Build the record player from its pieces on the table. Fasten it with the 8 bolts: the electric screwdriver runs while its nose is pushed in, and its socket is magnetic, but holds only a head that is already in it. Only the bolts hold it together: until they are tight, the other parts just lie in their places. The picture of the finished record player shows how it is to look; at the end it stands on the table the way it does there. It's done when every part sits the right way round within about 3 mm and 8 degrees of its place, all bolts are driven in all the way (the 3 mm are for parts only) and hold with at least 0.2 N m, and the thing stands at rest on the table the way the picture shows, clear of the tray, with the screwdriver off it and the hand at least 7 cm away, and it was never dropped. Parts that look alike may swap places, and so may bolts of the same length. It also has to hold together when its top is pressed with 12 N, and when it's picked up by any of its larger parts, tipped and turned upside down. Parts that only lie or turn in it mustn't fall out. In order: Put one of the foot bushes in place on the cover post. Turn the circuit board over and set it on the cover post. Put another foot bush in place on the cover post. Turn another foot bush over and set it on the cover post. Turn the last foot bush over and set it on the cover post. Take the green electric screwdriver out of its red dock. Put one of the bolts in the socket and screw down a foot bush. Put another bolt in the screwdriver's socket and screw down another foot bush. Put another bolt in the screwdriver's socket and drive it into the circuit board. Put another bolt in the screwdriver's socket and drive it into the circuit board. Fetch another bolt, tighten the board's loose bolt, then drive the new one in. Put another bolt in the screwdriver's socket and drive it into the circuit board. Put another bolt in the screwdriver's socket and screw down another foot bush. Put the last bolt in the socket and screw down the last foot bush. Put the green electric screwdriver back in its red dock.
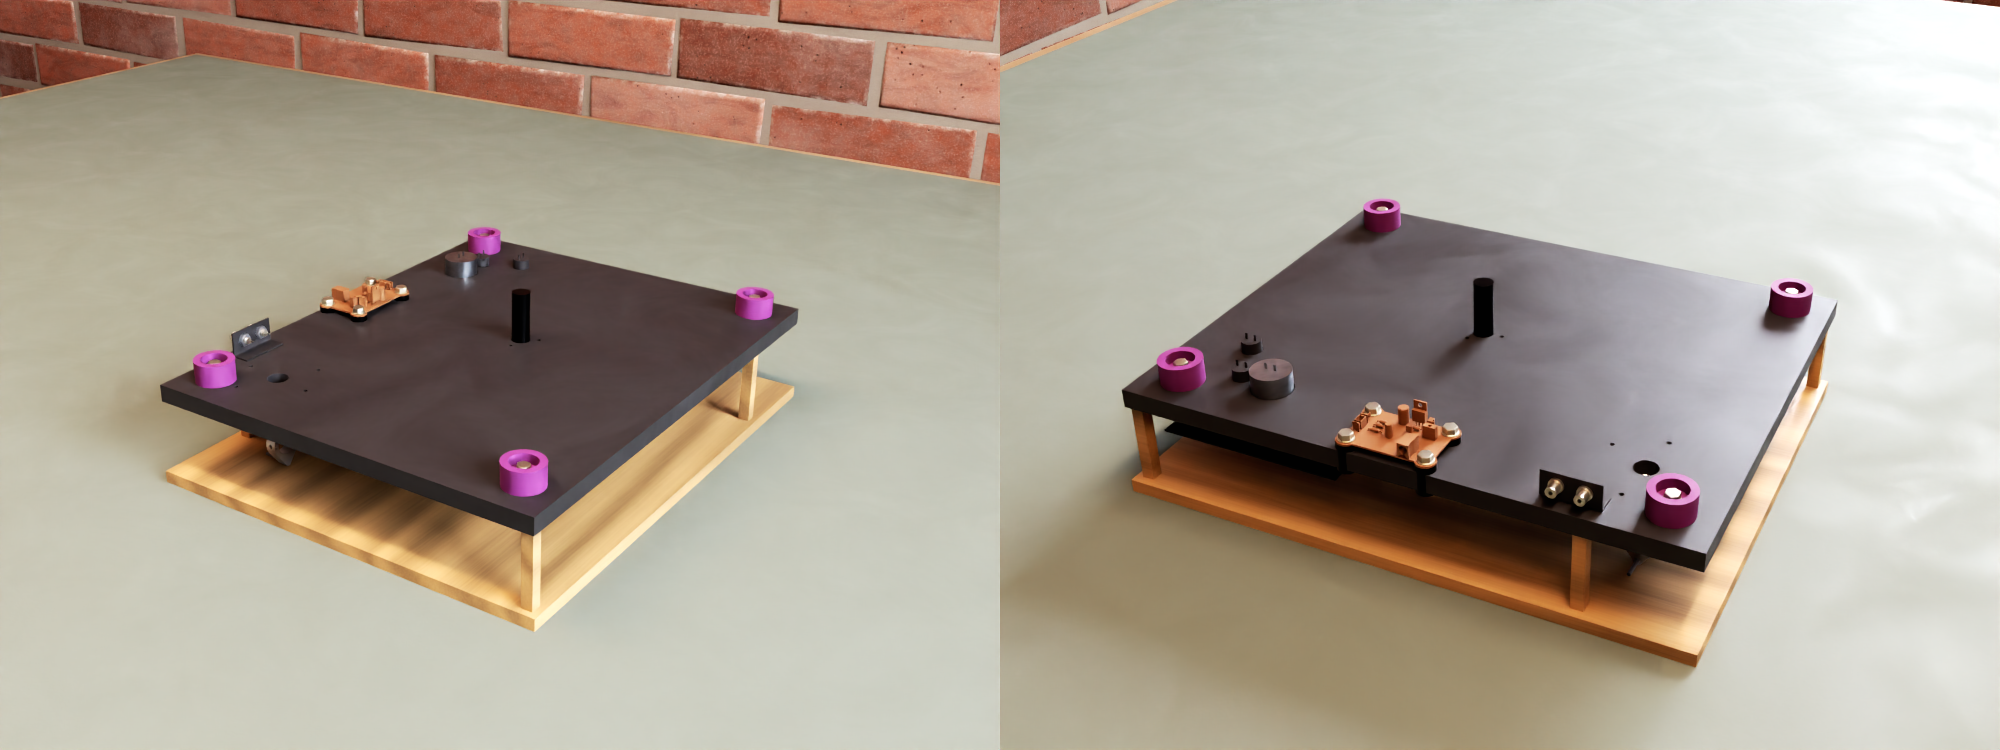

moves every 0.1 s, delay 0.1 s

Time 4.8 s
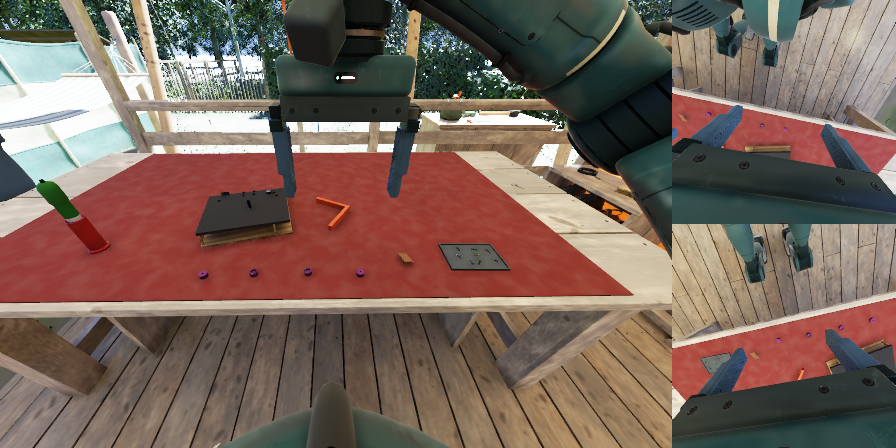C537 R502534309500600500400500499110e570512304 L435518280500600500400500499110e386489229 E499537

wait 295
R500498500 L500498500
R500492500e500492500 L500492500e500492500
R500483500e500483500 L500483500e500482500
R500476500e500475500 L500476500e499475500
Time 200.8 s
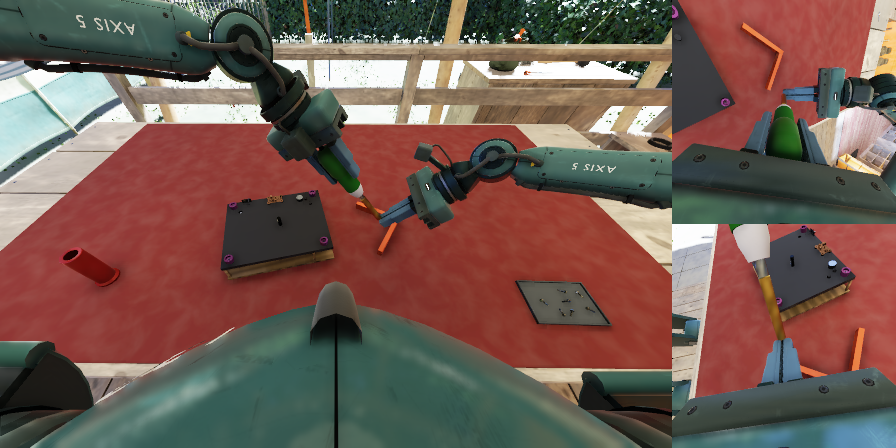C550 R525593328428569501501500600002e620535281 L505563329558582500577446467034e407504296 E500550

hold
hold
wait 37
R499500500500500500514
R499500500500500500507
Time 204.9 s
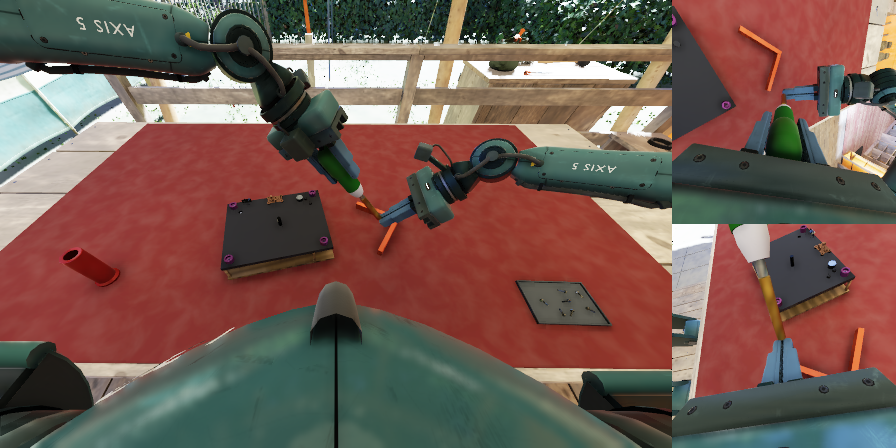C550 R525593328428569501501500600004e620535281 L505563329558582500577446466034e407504296 E500550

hold
hold
hold
hold
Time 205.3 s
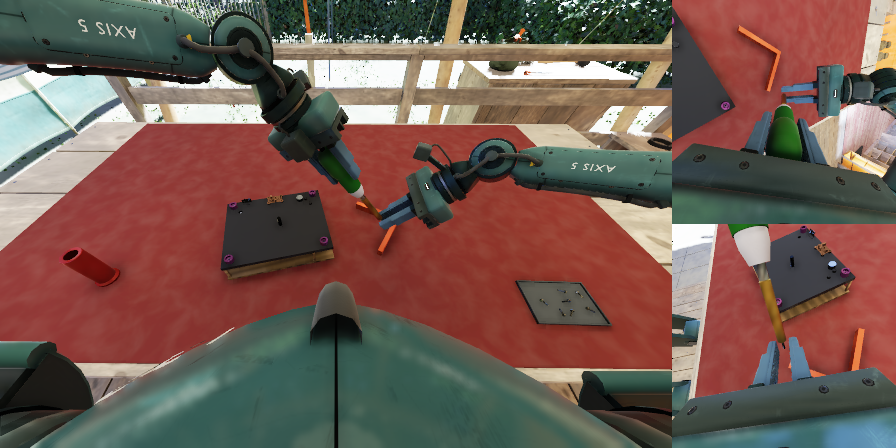C550 R524593328428569501501500600013e620535281 L505563329558582500576446465034e407504296 E500550

hold
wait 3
R501499500
R508496499
R516494498499501499500 L499498500
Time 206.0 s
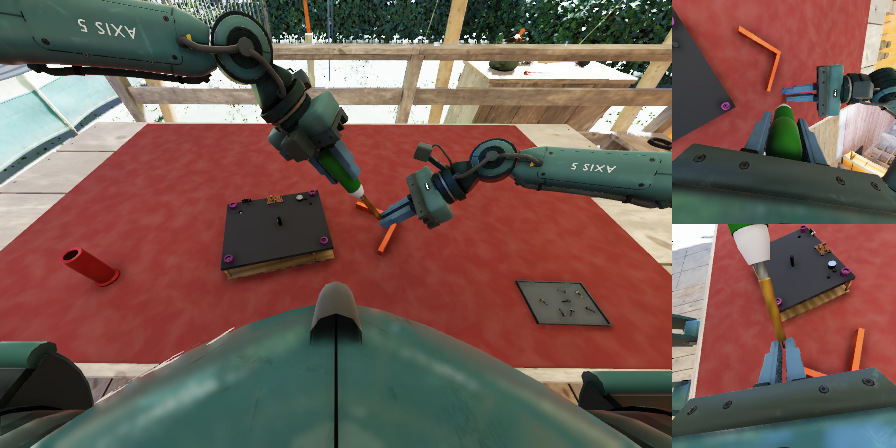C550 R525592328428569501501500600008e620535280 L505563329558582500576446465034e407504296 E500550

R527494494497503496500 L495493500
R535496489494506493500 L491488503500500501500
R544499484492509490500 L487487511500500505500
R549502481491511487500 L485491523500500510500
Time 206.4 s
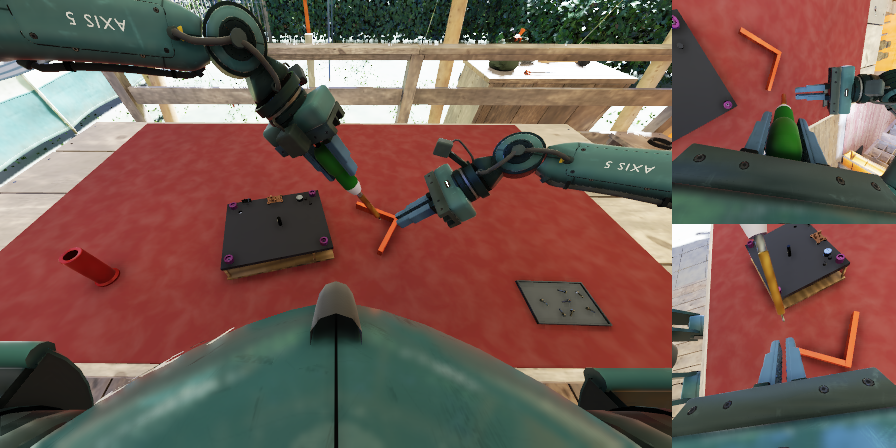C550 R537590325433574501507506600008e627533270 L502560330557582500577447465034e406503295 E500550

R552506479491512486500 L483497535500500516500
R552509479491512486500 L480503544500500519500
R552511479491513486500 L479507547500500520500e540495515
R551512480492513485500 L479510547501500521500
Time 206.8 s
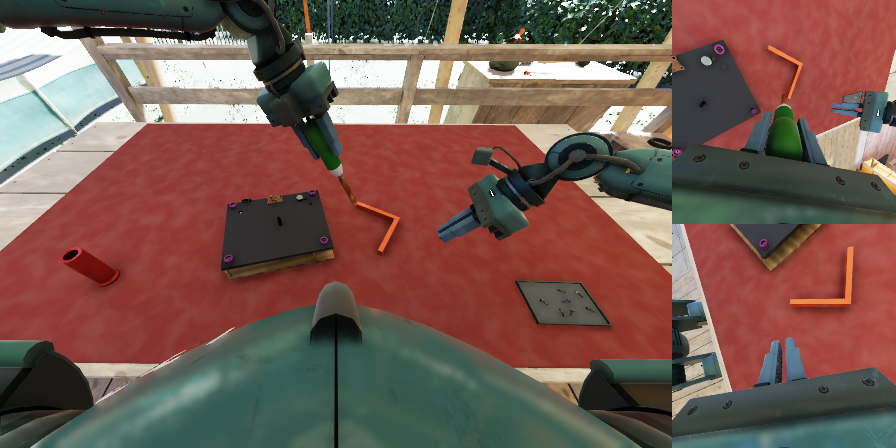C550 R559593316449586501527515595008e632534254 L494560346536593500587466465034e418501300 E500550

R551513479493514485500 L480511547501500521500
R551513479493514486500 L481513544501500519500
R551514480494514486500 L484515535500500515500
R551516481495514486500 L489515524501500510500
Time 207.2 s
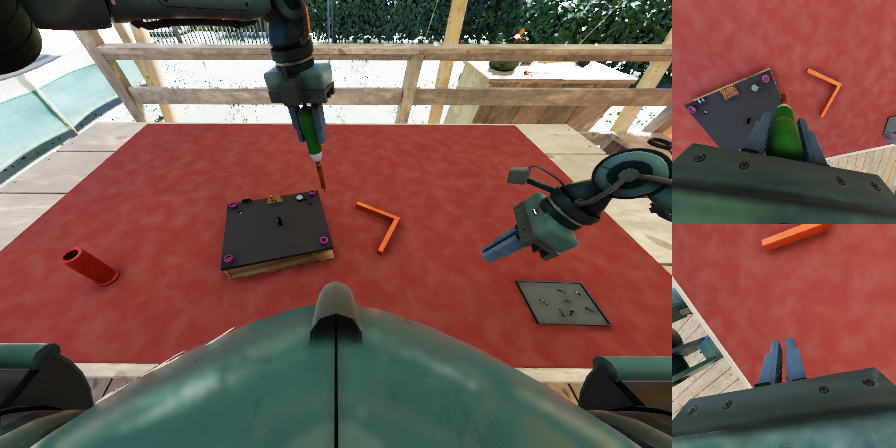C550 R580598307467594501549517586008e635538240 L486565364508600500593492465034e436506306 E500550

R551518481496515486500 L494514514501500506500
R550519482497514486500e499510473 L497512506
R548520483498514486500 L499507502500500501500
R545521484498513487500
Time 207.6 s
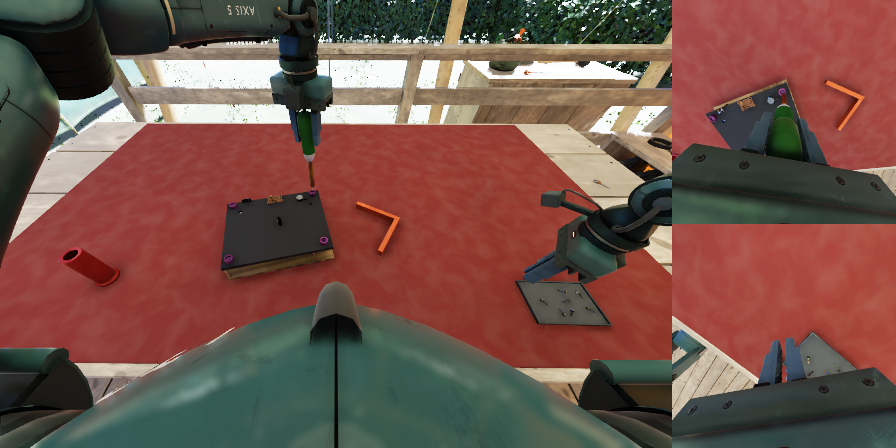C550 R602605299486599500568509573008e634542228 L484570369501600500594499465034e440509308 E500550

R535520488499510490500 L500499500
R524519491500507493500e498504490
R513517495
R505515498
